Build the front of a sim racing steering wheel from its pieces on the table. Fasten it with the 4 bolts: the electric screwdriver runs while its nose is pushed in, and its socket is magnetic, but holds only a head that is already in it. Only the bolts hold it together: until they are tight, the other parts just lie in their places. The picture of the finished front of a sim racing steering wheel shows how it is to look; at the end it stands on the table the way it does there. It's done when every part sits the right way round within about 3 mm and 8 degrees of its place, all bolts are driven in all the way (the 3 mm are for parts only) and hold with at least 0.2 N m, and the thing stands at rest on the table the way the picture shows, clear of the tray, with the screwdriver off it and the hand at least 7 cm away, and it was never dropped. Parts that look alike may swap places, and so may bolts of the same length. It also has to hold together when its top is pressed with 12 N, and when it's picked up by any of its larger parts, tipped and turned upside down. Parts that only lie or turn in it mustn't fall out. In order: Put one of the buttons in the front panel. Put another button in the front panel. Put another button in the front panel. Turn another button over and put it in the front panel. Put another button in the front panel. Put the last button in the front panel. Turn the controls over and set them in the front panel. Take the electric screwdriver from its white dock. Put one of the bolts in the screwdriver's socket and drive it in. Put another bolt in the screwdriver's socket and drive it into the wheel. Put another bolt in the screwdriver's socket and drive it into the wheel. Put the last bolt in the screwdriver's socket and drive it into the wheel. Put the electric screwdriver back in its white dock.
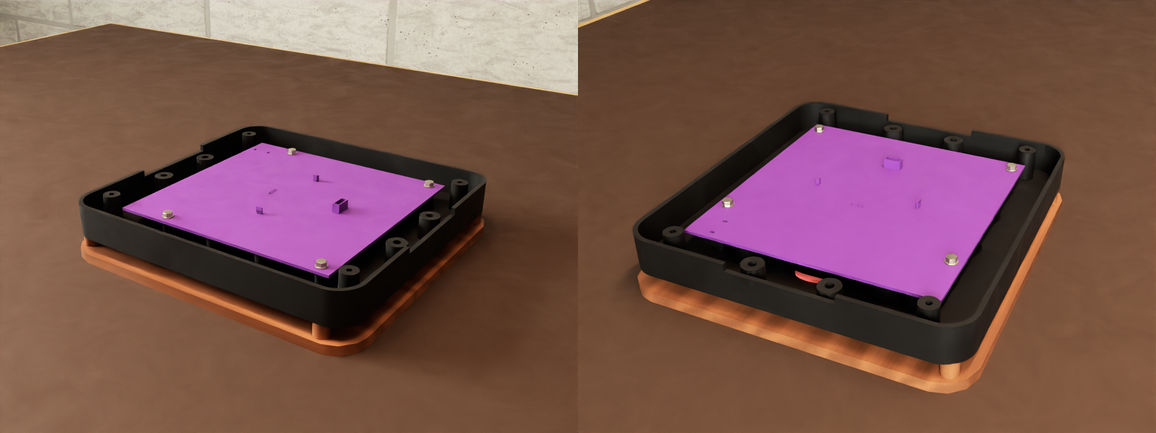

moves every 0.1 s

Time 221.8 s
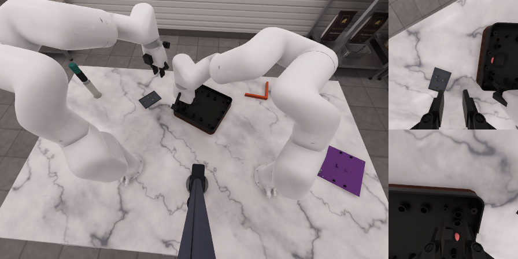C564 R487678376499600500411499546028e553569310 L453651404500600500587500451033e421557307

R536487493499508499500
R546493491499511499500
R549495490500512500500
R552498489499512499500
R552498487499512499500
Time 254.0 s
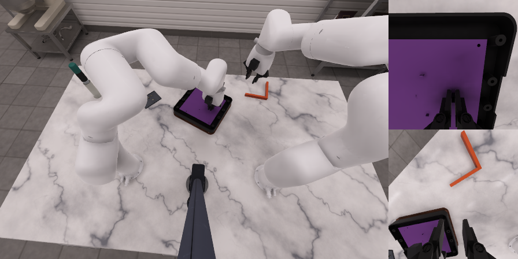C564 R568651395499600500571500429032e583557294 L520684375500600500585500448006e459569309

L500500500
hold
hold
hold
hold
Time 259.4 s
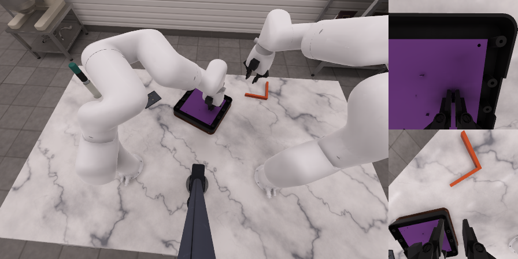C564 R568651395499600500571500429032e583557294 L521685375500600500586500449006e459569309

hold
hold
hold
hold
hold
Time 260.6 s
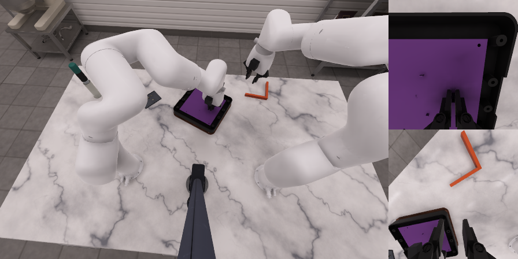C564 R568651395499600500571500429032e583557294 L520685375500600500586500448006e459569309

hold
hold
hold
hold
hold
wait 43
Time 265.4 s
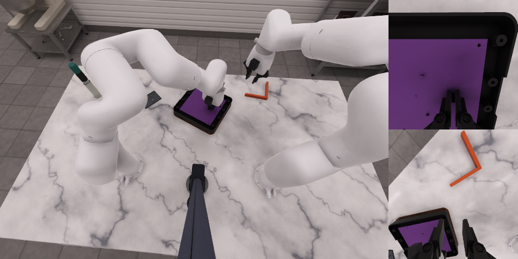C564 R568651395499600500571500429032e583557294 L520685375500600500586500448006e459569309

hold
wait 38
L500500500500500500516
hold
hold
hold
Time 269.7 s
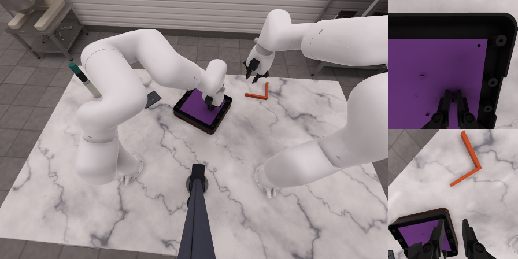C564 R568651395499600500571500429032e583557294 L520685375500600500586500448017e459569309

hold
hold
hold
L500498499
L500494499
L500486500
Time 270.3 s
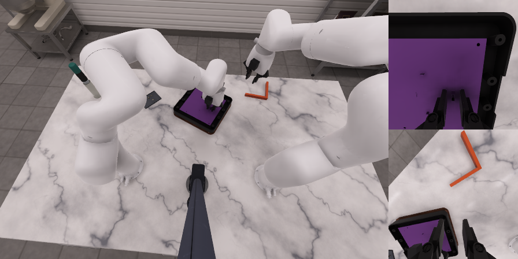C564 R568651395499600500571500429032e583557294 L520684374500600500585500448022e458568308

L499480501
L496474500501499501500
L490473499501497503538
L482473499502494505500
L473477500503491508500
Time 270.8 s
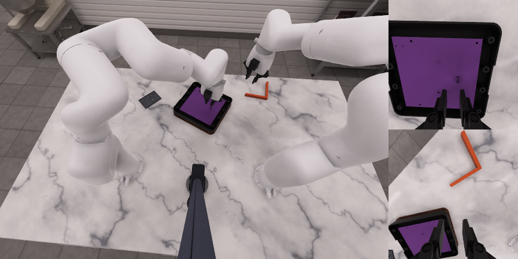C564 R569649395499600500571500429032e584556294 L517669374497600502588504452024e451562306

L466482499505489509500
L461485500506488510500
L457487501507487511500
L459488499507487511500
L458487497508487511500
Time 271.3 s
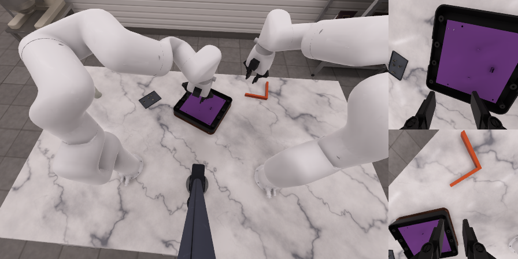C564 R568651395499600500571500429032e583557294 L496663374479597510594523473060e435559305

L456486498509487511500
L456486498509488511500
L456486499510488510500
L456486499510488510500
L457486499511488510500e473501502
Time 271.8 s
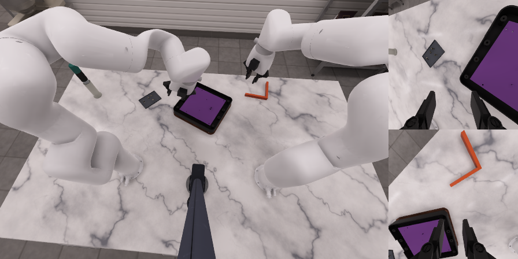C564 R568651395499600500571500429032e583557294 L473656374460589519591541500060e418557305

L457488500511488510500
L458490501511488510500
L458492503512489509500
L459494506513490509500
L457496507513489509500e488502497
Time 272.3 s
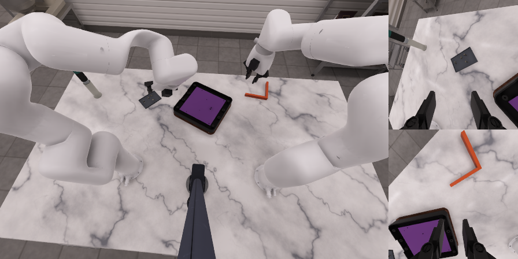C564 R568651395499600500571500429032e583557294 L453651374444578526582550526060e407558304

L459497508514490509500
L456498509514490508500
L457499509514492508500
L456500510515492508500e492502496
L459502509515493508500
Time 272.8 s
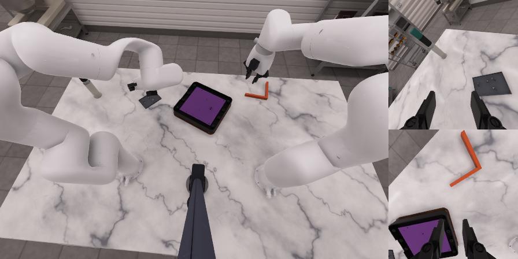C564 R569649395499600500571500429032e584556294 L432648379429562532568551552060e403557301

L457503510516492507500
L458505511516494507500
L458507511516494507500
L459508511516495507500
L461508512516496506500
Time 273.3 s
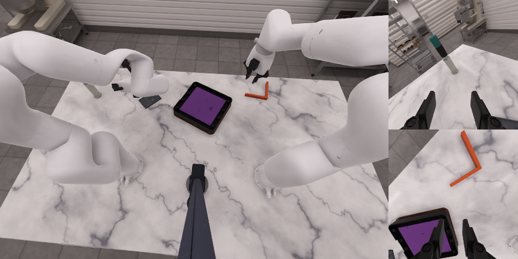C564 R569649395499600500571500429032e584556294 L407651386417540538553539575060e406556300

L459510513516496506500
L460511514516496506500
L462510513517497506500
L461510513517498506500
L462511512516499506500e552510529
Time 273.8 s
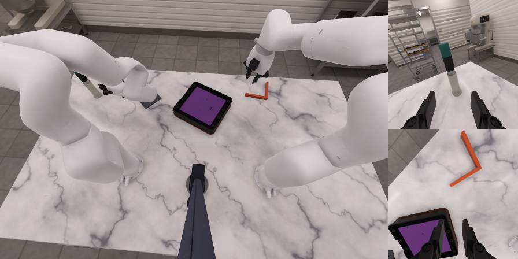C564 R568651395499600500571500429032e583557294 L385657393410518540543519588060e425558310

L462510513516499505500
L462509513515500505500
L465507512512500504500
L471506509508500502500
L477503509504501501500
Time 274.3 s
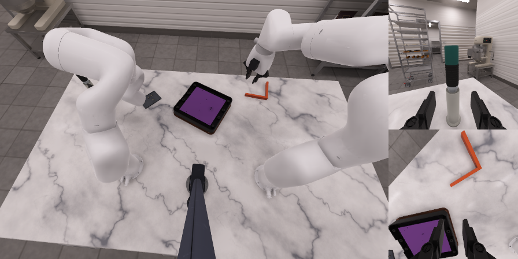C564 R568651395499600500571500429032e583557294 L366661399409501541541501591060e446568327

L483502506501501501500e506509512
L490501504
L495500502500500500500
L497499502
hold
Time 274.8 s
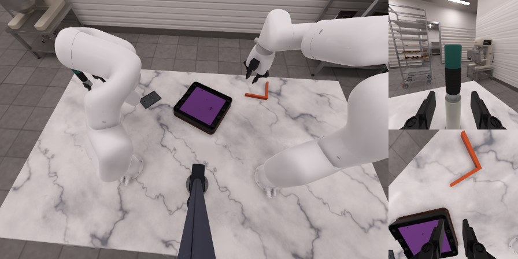C564 R568651395499600500571500429032e583557294 L361662401409500541541500591060e447571331

hold
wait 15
L499500500
L497500501
L493500503500500499500
L489500505
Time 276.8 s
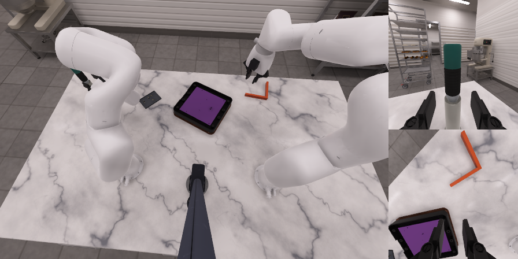C564 R568651395499600500571500429032e583557294 L359662401409500541541500591060e447571331

L484499506
L482499508e492503510
L482499507e487500509
L487500505
L491500504e491499504
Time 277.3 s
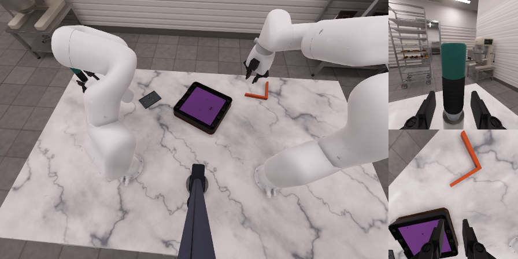C564 R568651395499600500571500429032e583557294 L351661405409500541541500591060e443572336

L496500503
L498500502
L499500501
hold
hold
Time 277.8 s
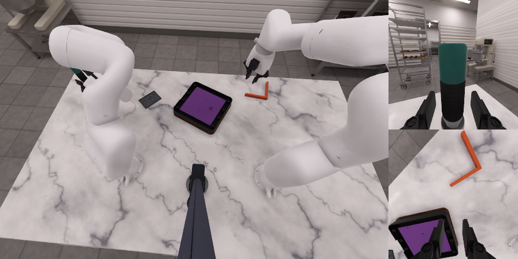C564 R568651395499600500571500429032e583557294 L350662406409500541541500591060e441572337

L500500500500500500460
L500500500500500500460
L500500500500500500460
L500500500500500500460
L500500500500500500460
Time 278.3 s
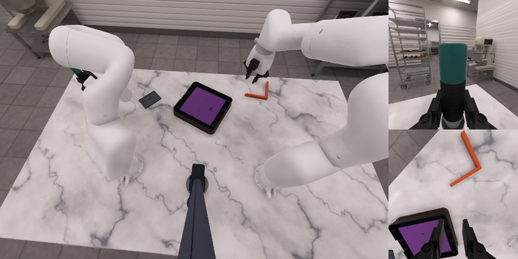C564 R568651395499600500571500429032e583557294 L350662406409500541541500591034e441572337

L500500500500500500464
hold
hold
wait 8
L500497500
L500493500
